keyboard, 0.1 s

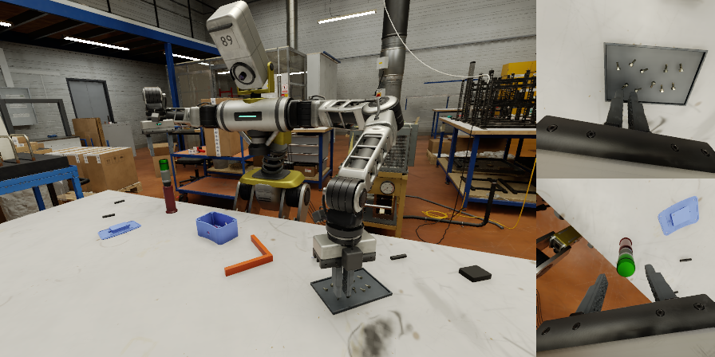R -421 153 966, 0 100 0, -82 0 -57, 60. L 137 372 434, 1 100 0, 99 -1 17, 9. Base. Camera 406, -1 28 96, 100 5 0

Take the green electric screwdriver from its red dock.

R> a1 f10
